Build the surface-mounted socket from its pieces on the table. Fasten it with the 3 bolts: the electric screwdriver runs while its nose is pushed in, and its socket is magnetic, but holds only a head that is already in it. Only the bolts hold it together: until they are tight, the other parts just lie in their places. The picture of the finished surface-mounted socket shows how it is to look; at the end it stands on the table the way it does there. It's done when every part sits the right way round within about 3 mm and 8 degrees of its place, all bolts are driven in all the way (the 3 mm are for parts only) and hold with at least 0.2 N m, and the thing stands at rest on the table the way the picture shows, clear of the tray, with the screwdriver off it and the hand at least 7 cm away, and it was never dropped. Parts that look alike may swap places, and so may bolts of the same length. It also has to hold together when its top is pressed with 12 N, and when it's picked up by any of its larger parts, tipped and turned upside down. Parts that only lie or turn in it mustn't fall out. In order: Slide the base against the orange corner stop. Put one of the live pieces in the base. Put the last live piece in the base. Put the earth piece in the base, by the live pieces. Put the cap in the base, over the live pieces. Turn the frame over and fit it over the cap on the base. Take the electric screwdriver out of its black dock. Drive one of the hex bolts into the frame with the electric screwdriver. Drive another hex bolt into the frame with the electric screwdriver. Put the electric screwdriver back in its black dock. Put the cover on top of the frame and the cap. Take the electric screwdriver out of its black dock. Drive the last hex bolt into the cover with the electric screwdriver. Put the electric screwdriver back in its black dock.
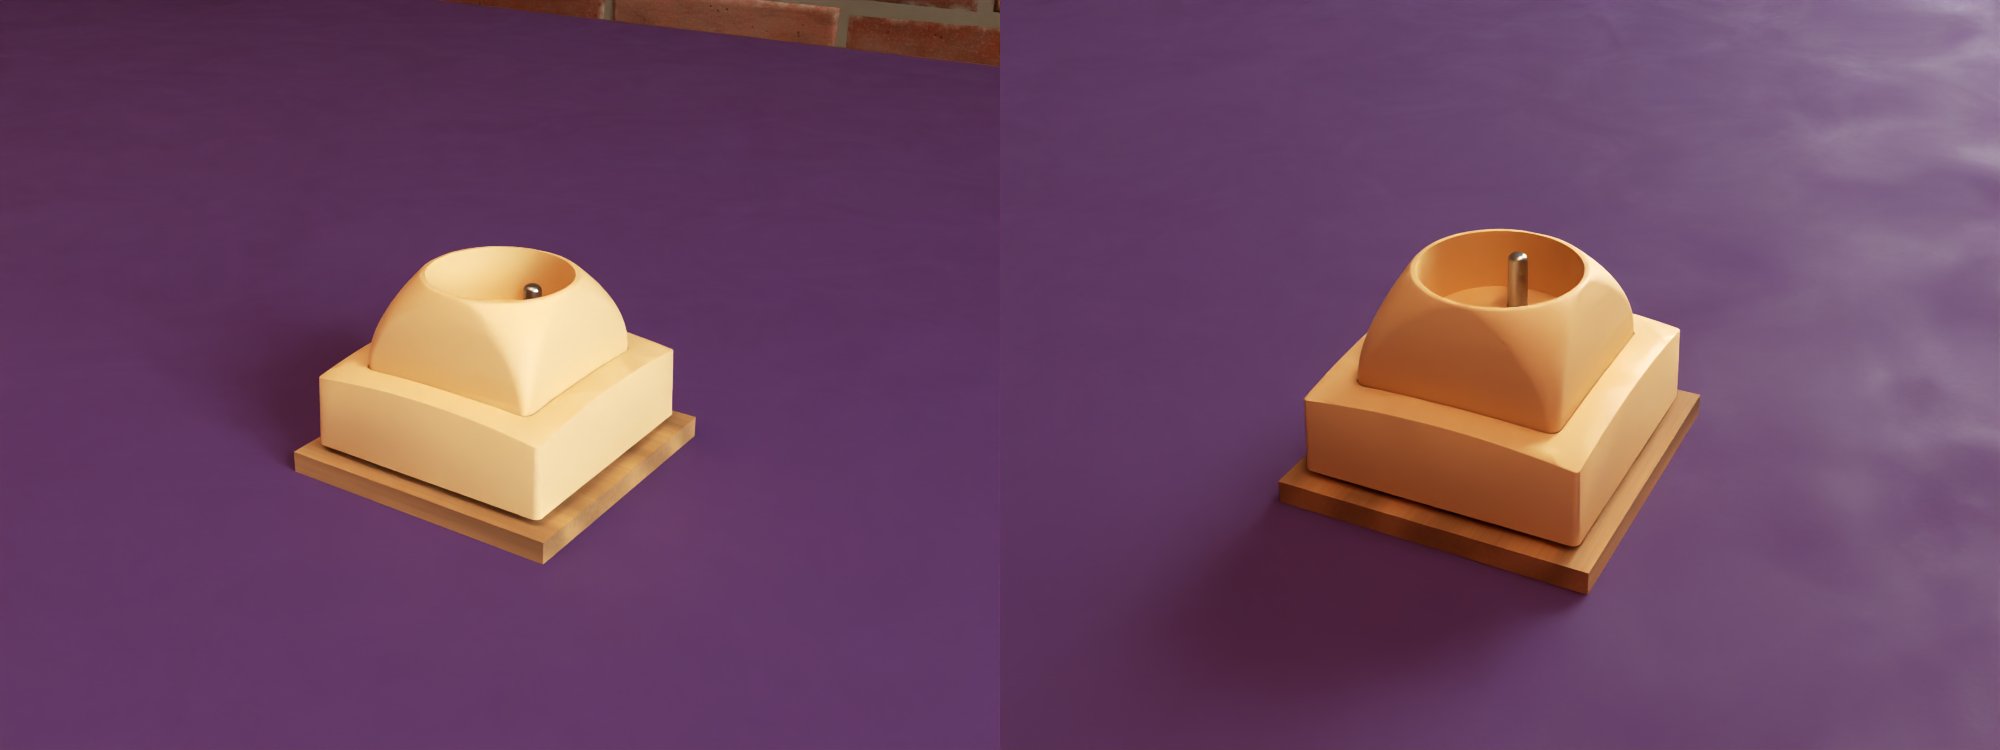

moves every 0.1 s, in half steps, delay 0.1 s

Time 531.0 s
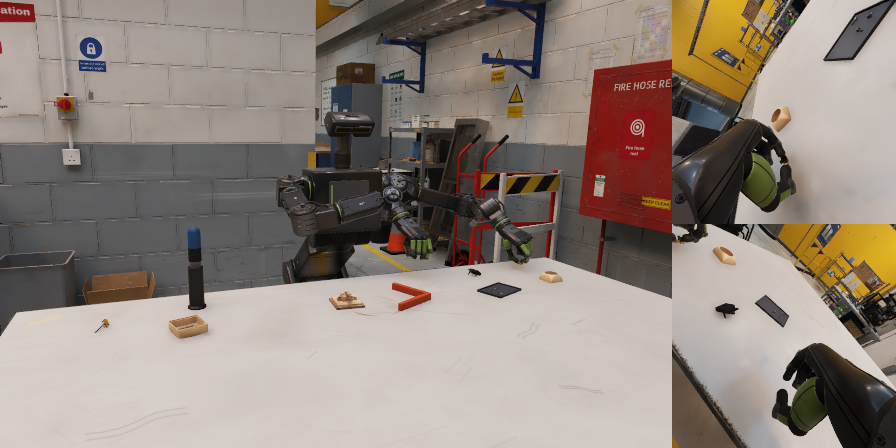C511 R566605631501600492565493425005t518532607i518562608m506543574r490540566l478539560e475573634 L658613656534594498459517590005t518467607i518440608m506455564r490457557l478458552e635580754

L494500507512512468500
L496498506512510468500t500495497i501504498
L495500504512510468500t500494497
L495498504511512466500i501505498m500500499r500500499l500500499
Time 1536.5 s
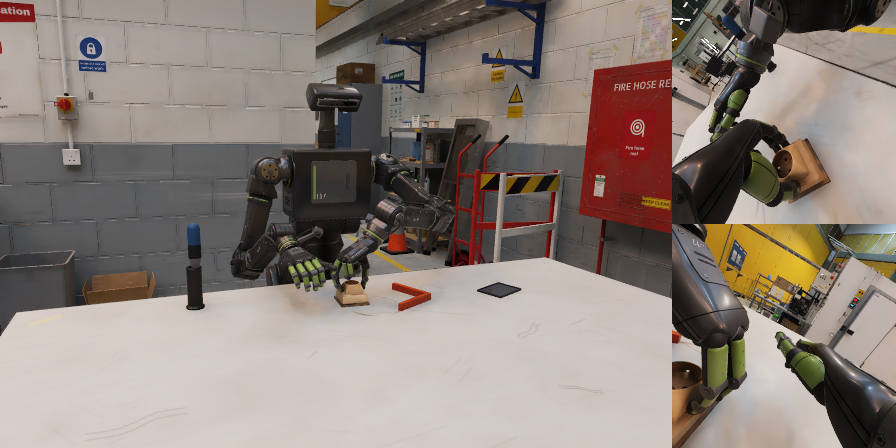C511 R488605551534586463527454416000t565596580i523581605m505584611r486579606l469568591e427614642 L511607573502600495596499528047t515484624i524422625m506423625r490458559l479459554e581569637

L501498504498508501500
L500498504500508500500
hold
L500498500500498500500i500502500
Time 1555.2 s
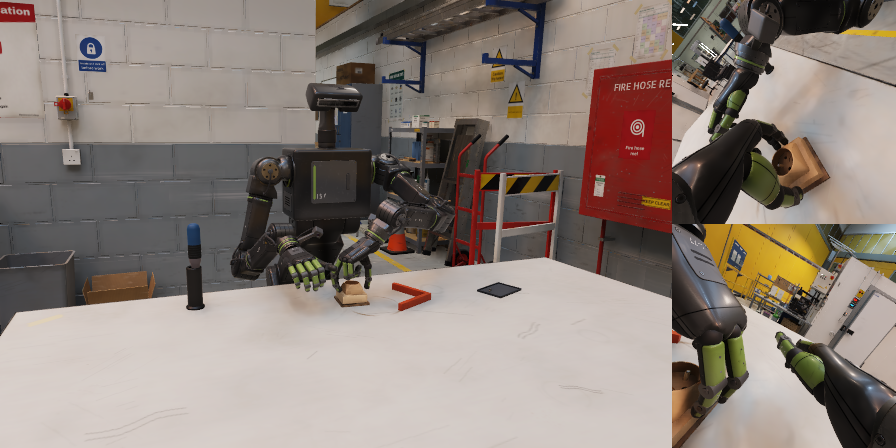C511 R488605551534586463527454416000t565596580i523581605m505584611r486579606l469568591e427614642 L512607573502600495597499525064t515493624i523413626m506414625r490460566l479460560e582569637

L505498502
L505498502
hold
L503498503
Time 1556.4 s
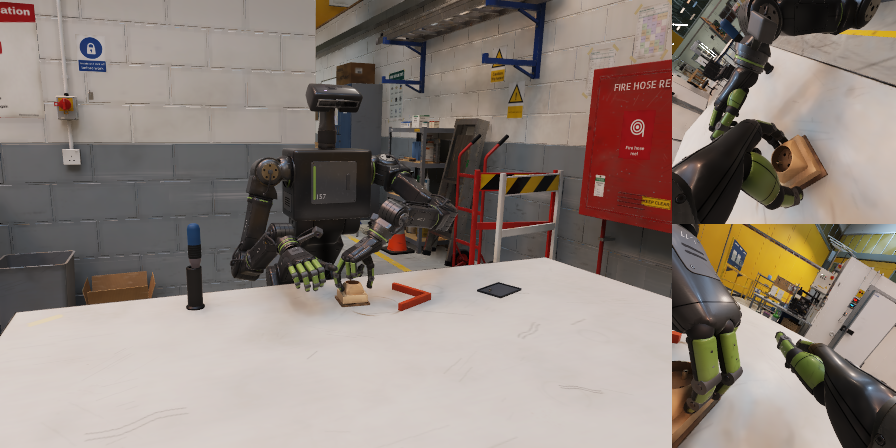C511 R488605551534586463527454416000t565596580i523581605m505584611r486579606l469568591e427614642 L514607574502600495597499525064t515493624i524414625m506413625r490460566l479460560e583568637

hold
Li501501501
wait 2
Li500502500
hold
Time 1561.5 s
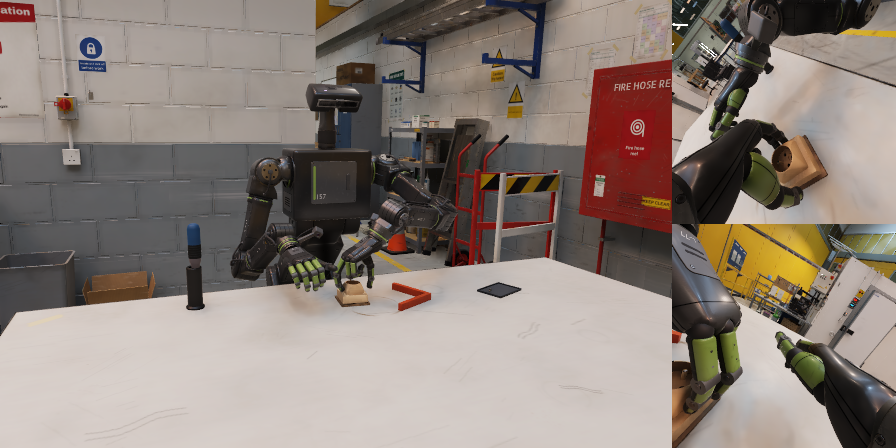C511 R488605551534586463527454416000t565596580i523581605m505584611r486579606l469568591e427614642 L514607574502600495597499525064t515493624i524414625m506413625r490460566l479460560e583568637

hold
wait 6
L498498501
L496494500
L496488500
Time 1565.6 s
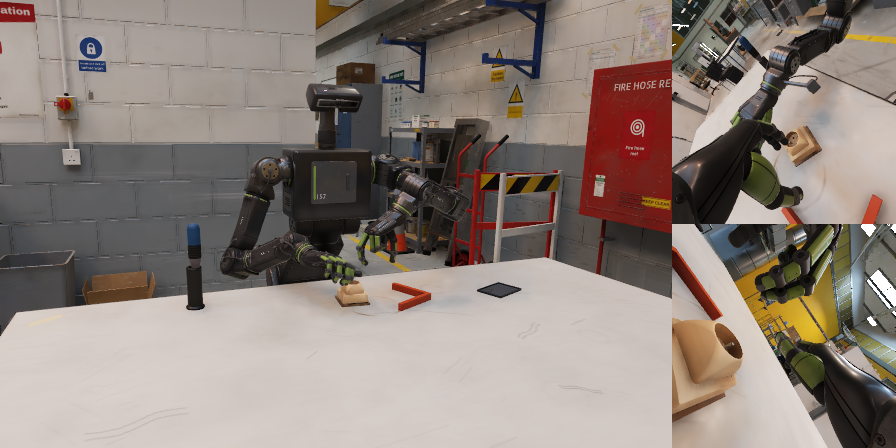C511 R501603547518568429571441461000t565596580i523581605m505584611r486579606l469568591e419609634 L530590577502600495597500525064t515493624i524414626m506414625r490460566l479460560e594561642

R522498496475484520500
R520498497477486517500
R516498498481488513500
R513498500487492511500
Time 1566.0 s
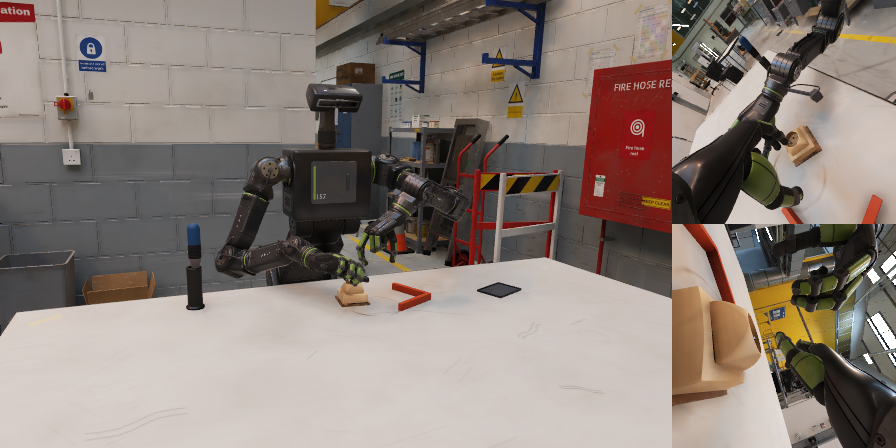C511 R506603545517557419582447480000t565596580i523581605m505584611r486579606l469568591e417607630 L530590577502600495597500525064t515493624i524414626m506414625r490460566l479460560e594561642

hold
hold
hold
hold
hold
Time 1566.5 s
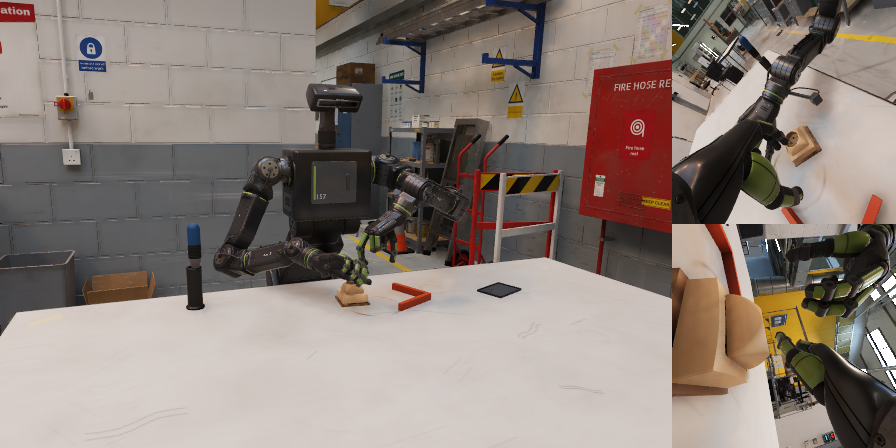C511 R507603545517554418584449484000t565596580i523581605m505584611r486579606l469568591e417606629 L530589577502600495597500525064t515493624i524414626m506414625r490460566l479460560e594561642

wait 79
R496496501499496503500
R492496501498494507500
R487494499497488514500
R480490497495482521500
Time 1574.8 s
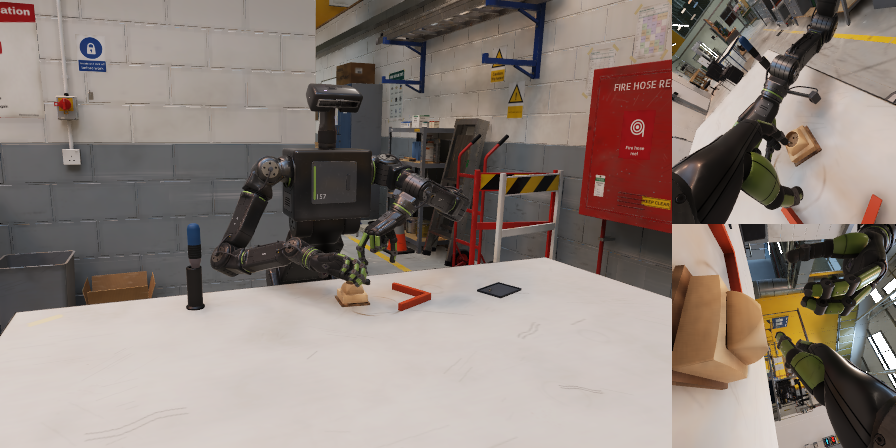C511 R506603545518554418587452487000t565596580i523581605m505584611r486579606l469568591e412602625 L530590577502600495597500525064t515493624i524414626m506414625r490460566l479460560e594561642

R473490497495480527500
R471490498496478529500
R469490497496478529500
R468488495496478529500
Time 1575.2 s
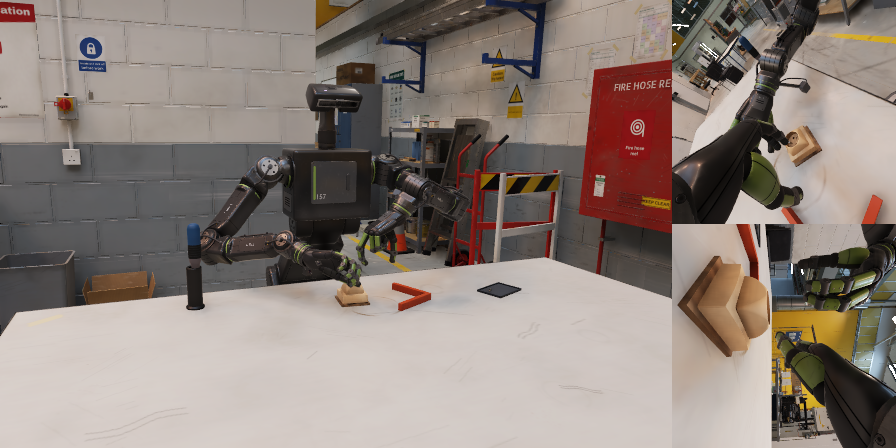C511 R500601544519555418595470503000t565596580i523581605m505584611r486579606l469568591e399585614 L530590577502600495597499525064t515493624i524414626m506414625r490460566l479460560e594561642

R469490497496478529500
R469490497496478529500
R469490497496476529500
R469488497496476529500
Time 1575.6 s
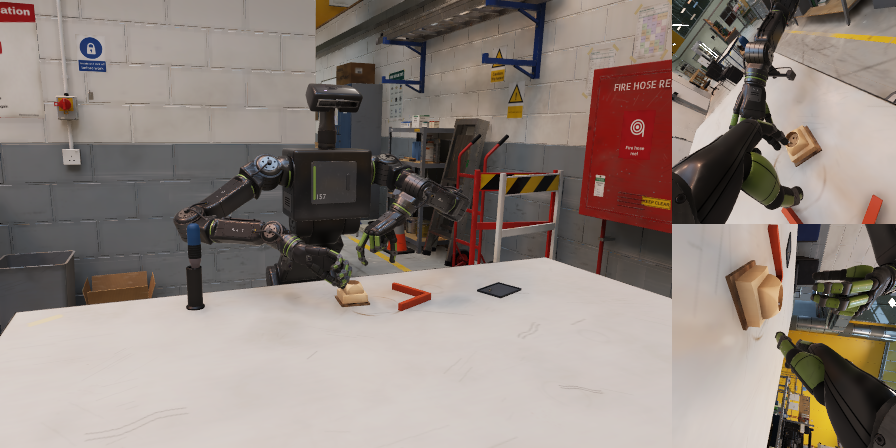C511 R493600543520556420598492520000t565596580i523581605m505584611r486579606l469568591e392566607 L530590577502600495597499525064t515493624i524414626m506414625r490460566l479460560e594561642

R471488496496478529500
R471490498496478529500
R471490498494478530500
R473490495494478530500
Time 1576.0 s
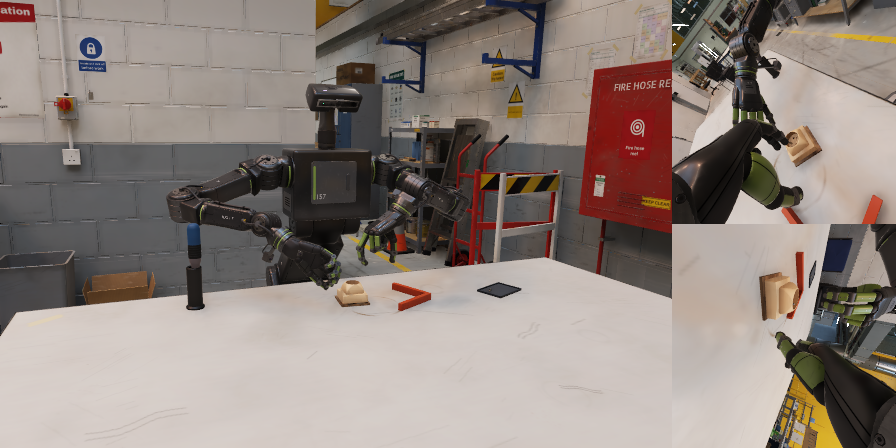C511 R486598541522557421592514536000t565596580i523581605m505584611r486579606l469568591e389555605 L530590577502600495597499525064t515493624i524414626m506414625r490460566l479460560e594561642

R473490495496478529500
R471488498496478529500
R479482508492476524500
R492474518488476515500
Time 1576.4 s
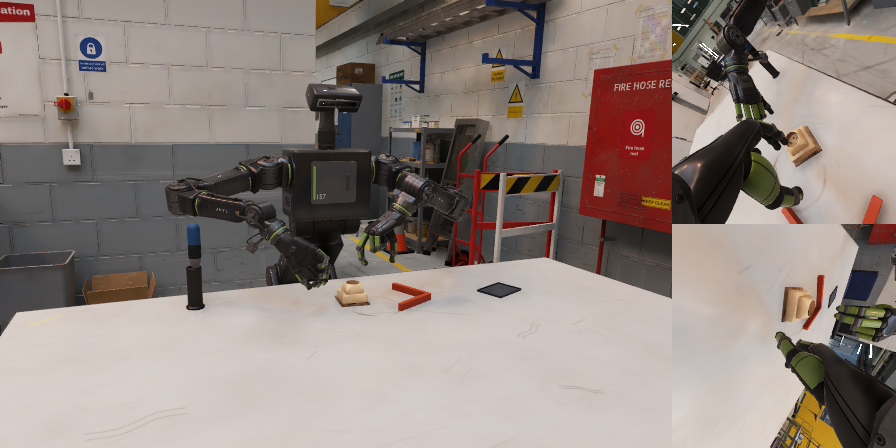C511 R480596540522559422580535549000t565596580i523581605m505584611r486579606l469568591e389551604 L530590577502600495597499525064t515493624i524414626m506414625r490460566l479460560e594561642

R508466533483474506500
R521458545480474497500
R530452553478474491500
R534448556479472491500
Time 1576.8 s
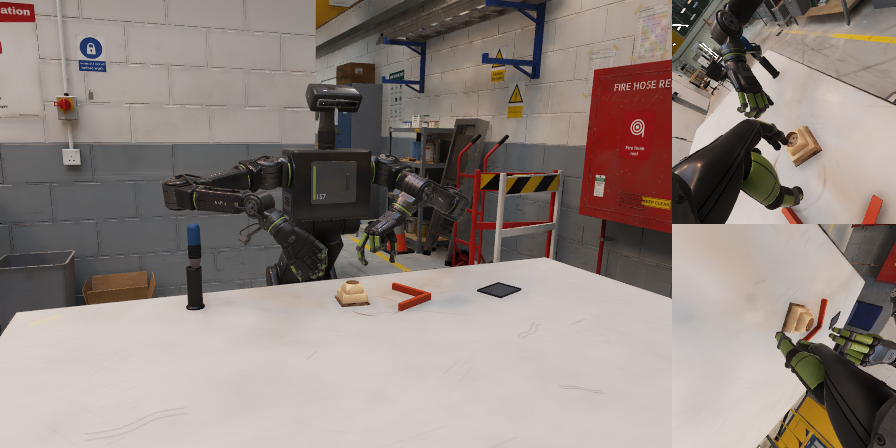C511 R483588548536549421568544558000t565596580i523581605m505584611r486579606l469568591e385549607 L530589577502600495597499525064t515493624i524414626m506414625r490460566l479460560e594561642

R534448558479472489500
R534448558477472489500
R533450560477472489500
R531450561479472489500
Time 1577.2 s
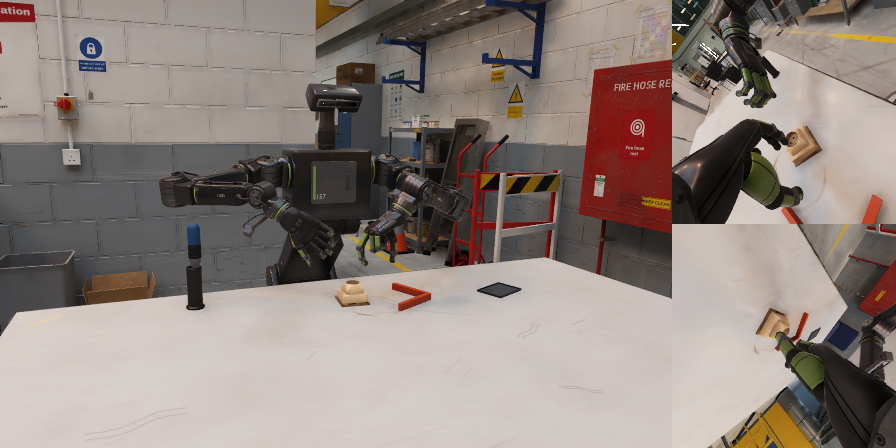C511 R491577560556532424559549564000t565596580i523581605m505584611r486579606l469568591e382547610 L530590577502600495597499525064t515493624i524414626m506414625r490460566l479460560e594561642

R532450558479472489500
R533448554477472489500
R534448556477470489500
R534450558479470489500
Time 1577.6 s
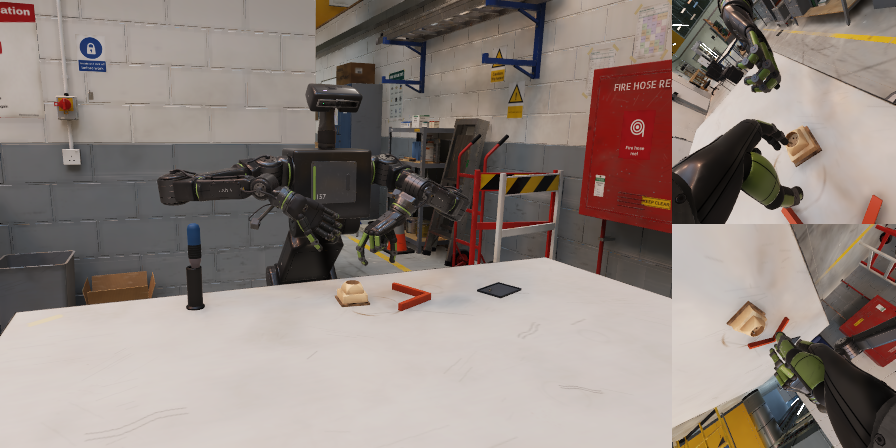C511 R498565573573515433550556567000t565596580i523581605m505584611r486579606l469568591e382547611 L530589577502600495597499525064t515493624i524414626m506414625r490460566l479460560e594561642

R534450558478472487500
R535454555479474489500
R536470544483482489500e515500484
R539492530491494488500
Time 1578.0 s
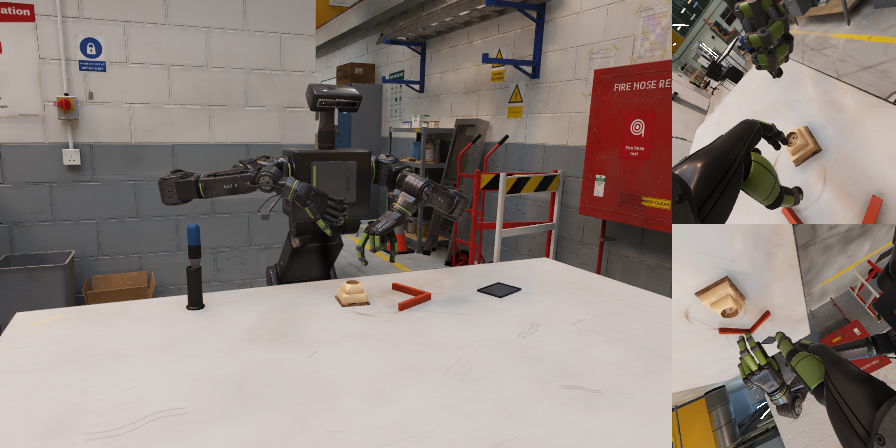C511 R506555585585499448541562567000t565596580i523581605m505584611r486579606l469568591e384547609 L530589577502600495597499525064t515493624i524414626m506414625r490460566l479460560e594561642

R537518514499508492500
R536540504506518493500e530542478
R537550495512524491500
R539556490514530491500e550598490
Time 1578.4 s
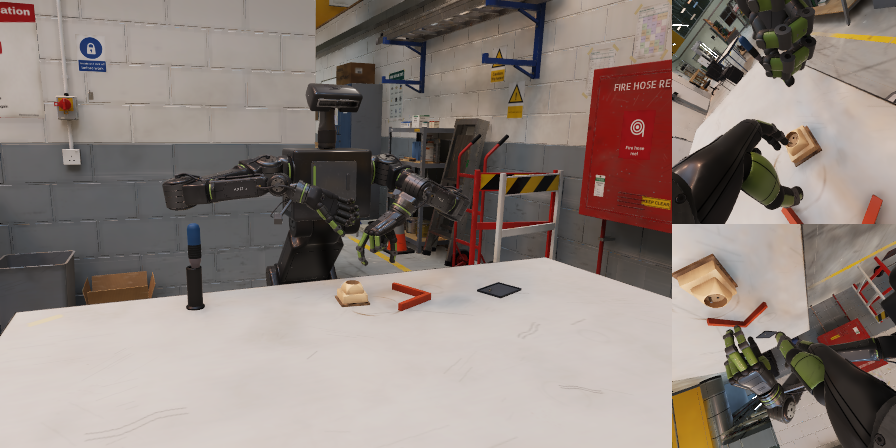C511 R513560586581494442550559564000t565596580i523581605m505584611r486579606l469568591e390555604 L530590577502600495597499525064t515493624i524414626m506414625r490460566l479460560e594561642

R539560485514534491500
R541562485515534488500
R541562485515534490500
R539562485515536490500
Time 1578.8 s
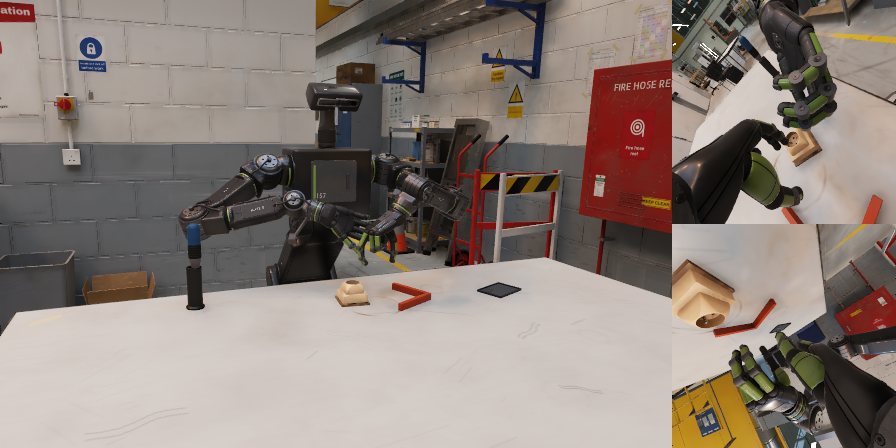C511 R522573583565495424568547556000t565596580i523581605m505584611r486579606l469568591e404580606 L530590577502600495597499525064t515493624i524414626m506414625r490460566l479460560e594561642

R537564486515534490500
R536564489514532493500
R532554488512528493500
R524540491509522495500
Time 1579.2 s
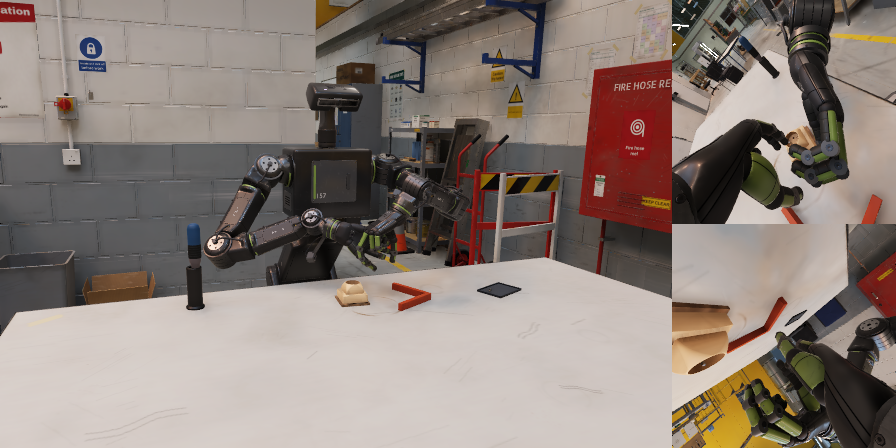C511 R529587579545501411583537542000t565596580i523581605m505584611r486579606l469568591e419599617 L530589577502600495597499525064t515493624i524414626m506414625r490460566l479460560e594561642

R515526494506514498500
R508512499
hold
Rm499500501
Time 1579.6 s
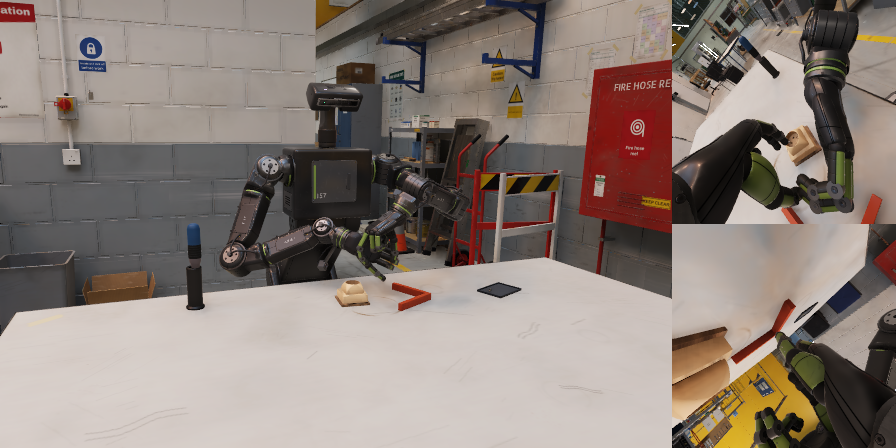C511 R532592578537503407587534536000t565596580i523581605m505584611r486579606l469568591e424603621 L530589577502600495597500525064t514493624i524414626m506414625r490460566l479460560e594561642

R498498501 Lt502500500
hold
Rm500499500 Lt502503501i500497500m500497500
L498486501499498498500t502507501i500494500m500494500
Rm500498500 L497470499499496498500t501506500i500497500m500497500
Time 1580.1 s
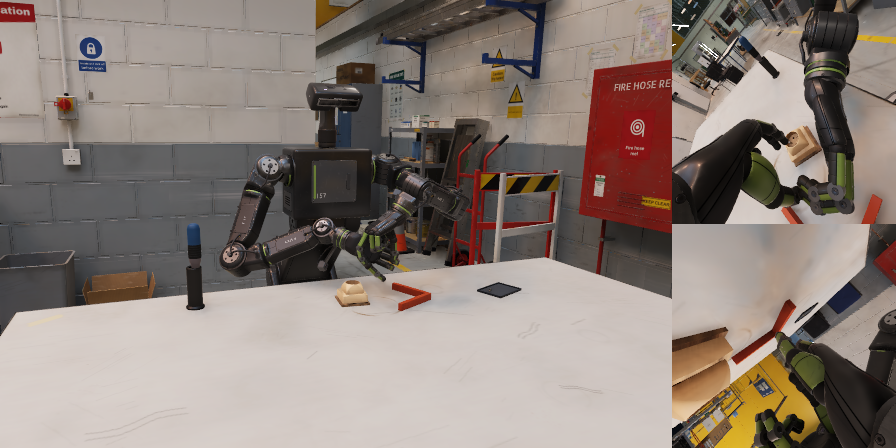C511 R532592578537503407587534536000t565596580i523581605m504585611r486579606l469568591e424603621 L530589577502600495597499525069t515495625i524411626m506411625r490460566l479460560e594560642

L496446500502492499500t501513499i500491500m500491500
L493424498502490499500t500506499i500495500m500495500
Rm500501500 L490408497503488497500t499511499i500491500m500488500
L490402497503486497500t499503500i500495500m500495500e490436478
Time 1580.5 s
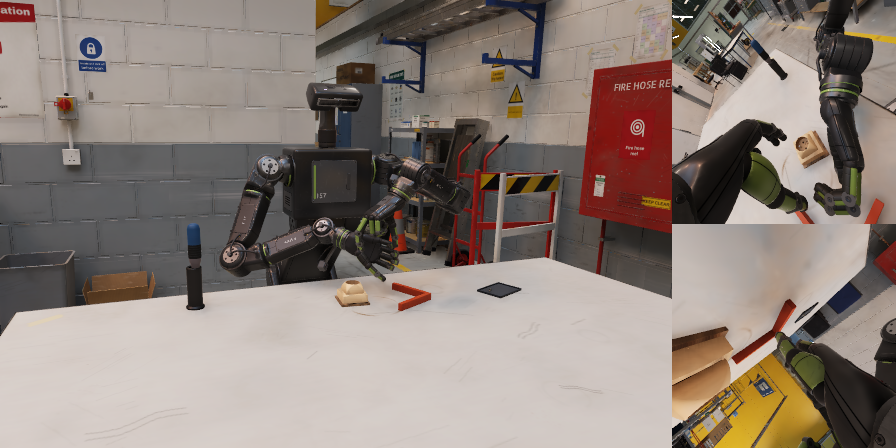C511 R532592577537503407587534536000t565596580i523581605m504583611r486579606l469568591e424603621 L529574577504600497595497532088t516506624i524402626m506402626r490460566l479460560e593552638

L486406497503484497500t499505499i500494499m500493499
L482418498505480496500i500497499
L477444496505476496500m500497500
L473470495506472493500
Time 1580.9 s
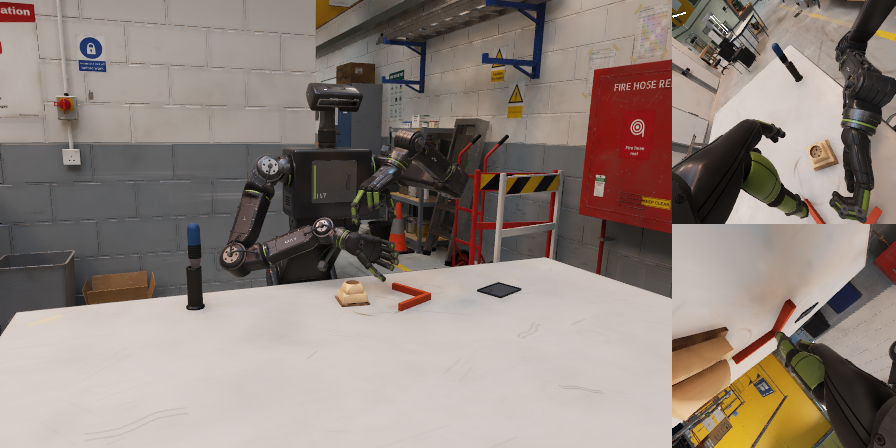C511 R532592577537503407587534536000t565596580i523581605m504584611r486579606l469568591e424603621 L525557576507600501589494546096t515510623i524396625m506396625r490460566l479460560e589540634

L472488493508468493500
L472496493508466493500
L472500493506466493500
L472504493506466493500
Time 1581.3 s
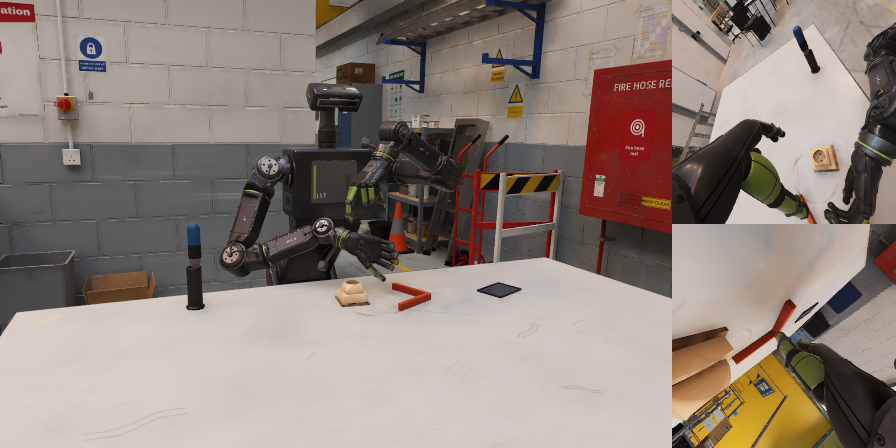C511 R532592577537503407587534536000t565596580i523581605m504584611r486579606l469568591e424603621 L519556574511599509574486566096t515511623i524396625m506395625r490460566l479460560e583535631

L476522494507470495500
L481544494505476496500
L488570496503482497500e495524498
Re500504500 L491590499503488497500
